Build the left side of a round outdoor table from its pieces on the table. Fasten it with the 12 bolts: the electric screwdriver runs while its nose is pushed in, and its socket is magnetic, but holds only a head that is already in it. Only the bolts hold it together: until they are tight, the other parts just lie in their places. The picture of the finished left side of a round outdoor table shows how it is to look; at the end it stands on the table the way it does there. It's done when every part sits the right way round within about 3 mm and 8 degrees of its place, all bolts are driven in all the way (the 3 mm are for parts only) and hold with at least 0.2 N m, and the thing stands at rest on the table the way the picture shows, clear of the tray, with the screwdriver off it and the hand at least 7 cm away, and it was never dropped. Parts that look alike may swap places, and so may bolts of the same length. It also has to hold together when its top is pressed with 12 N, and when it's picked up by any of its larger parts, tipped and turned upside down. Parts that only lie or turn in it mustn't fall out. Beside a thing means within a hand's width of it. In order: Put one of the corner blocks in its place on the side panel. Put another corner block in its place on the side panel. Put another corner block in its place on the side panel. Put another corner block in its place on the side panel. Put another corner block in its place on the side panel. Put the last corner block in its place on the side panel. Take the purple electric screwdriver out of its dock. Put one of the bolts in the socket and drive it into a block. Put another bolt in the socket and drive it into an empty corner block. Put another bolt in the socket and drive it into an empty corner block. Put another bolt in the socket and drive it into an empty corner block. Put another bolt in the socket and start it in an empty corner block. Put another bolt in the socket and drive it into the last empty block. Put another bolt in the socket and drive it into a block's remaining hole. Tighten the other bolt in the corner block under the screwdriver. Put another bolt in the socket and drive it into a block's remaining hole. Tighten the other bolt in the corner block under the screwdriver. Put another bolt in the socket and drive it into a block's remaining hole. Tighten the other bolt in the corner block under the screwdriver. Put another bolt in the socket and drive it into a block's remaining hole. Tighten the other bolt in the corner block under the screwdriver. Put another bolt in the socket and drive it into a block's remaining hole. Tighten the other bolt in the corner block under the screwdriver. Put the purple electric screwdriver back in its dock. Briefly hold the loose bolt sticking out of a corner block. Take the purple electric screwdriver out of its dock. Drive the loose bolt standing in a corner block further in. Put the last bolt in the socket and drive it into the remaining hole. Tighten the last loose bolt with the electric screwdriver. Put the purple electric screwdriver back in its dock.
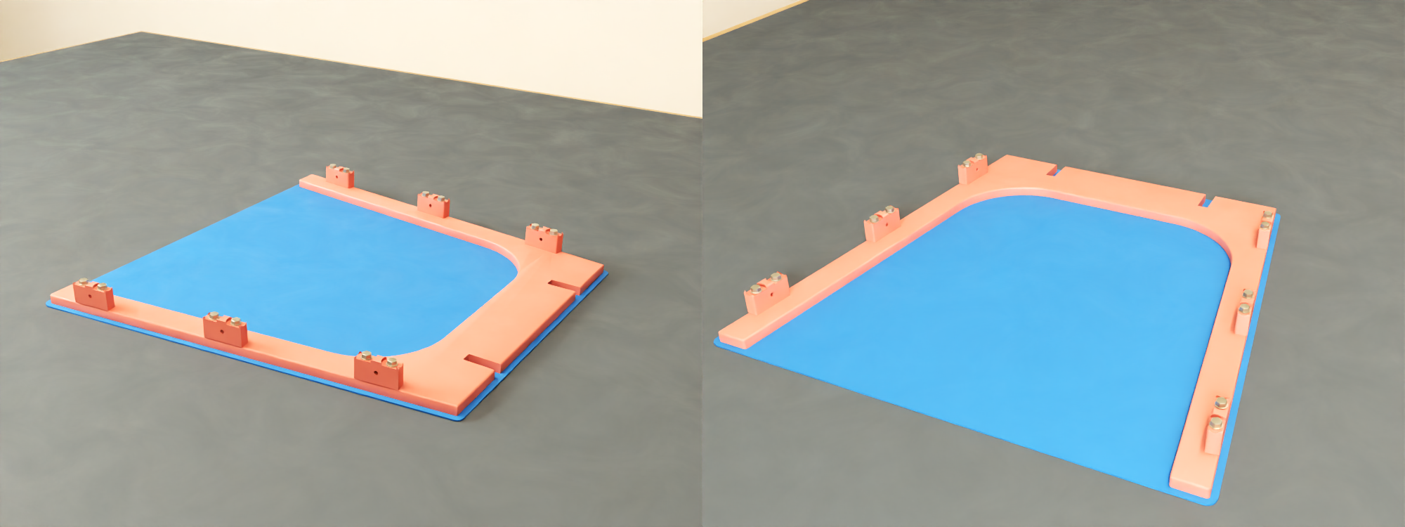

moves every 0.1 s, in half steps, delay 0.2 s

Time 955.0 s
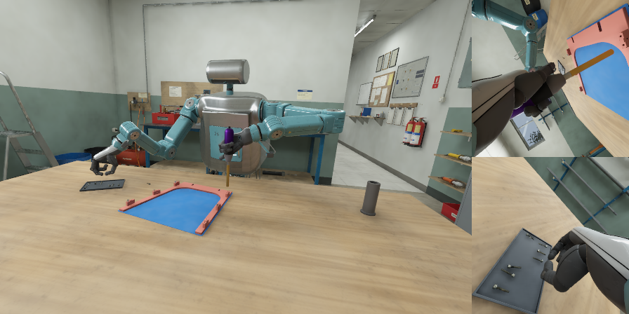C513 R363580465500600491402498479000t518537606i519557608m506544574e405565538 L486541428435537433570494429000t566404579i521470575m505473562e598512469

R548476509494478496500
R558480513493472494500
R564484515493468494500
R566488517493468494500
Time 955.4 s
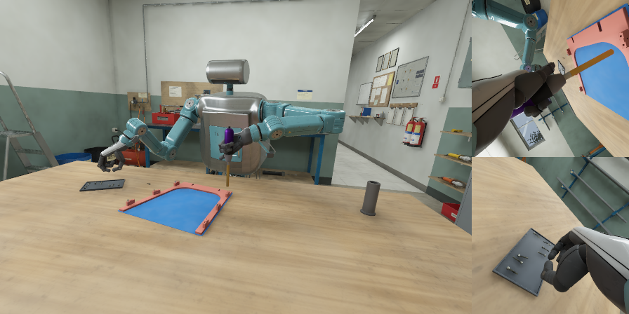C513 R373575467504599487407499464000t518537606i519557608m506544574e406568542 L486541429435537433570494429000t566404579i521470575m505473562e599512469

R567494518492468492500
R565500519492468492500
R565508517491468495500
R566514515491468495500
